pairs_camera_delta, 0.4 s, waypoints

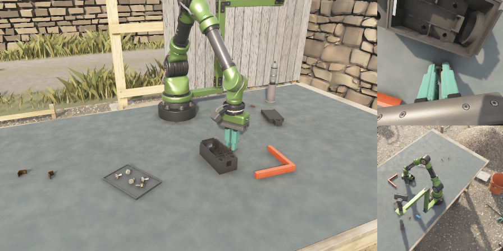R 146 66 963, 1 91 42, -82 -23 53, 12. Camera 493, -1 -90 -43

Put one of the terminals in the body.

position x=+0 y=+0 z=+0 rotation rx=+0.0 ry=-0.5 rz=-0.2 grip=-12
